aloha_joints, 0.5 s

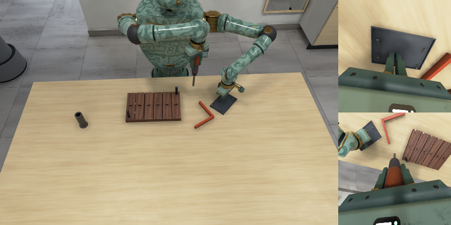R joints 131 -10 -84 71 -109 124 11, 439 120 297, 0 0 -100, 50 -87 0, 34. L joints 120 63 -125 121 -118 81 78, 446 304 18, -1 0 -100, 71 -71 -1, 6. Torso joints 195. Base. Camera 1361 -21 1190, -58 0 -82, 2 100 -1
[2.099, 1.101, -2.184, 2.108, -2.065, 1.410, 1.369, 0.05, 2.288, -0.177, -1.458, 1.238, -1.906, 2.158, 0.200, 0.31, 0.195, 0.000, 0.000, 0.000]

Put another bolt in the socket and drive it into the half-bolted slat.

[2.090, 1.101, -2.184, 2.112, -2.073, 1.404, 1.378, 0.19, 2.291, -0.177, -1.457, 1.237, -1.905, 2.160, 0.199, 0.00, 0.195, 0.000, 0.000, 0.000]
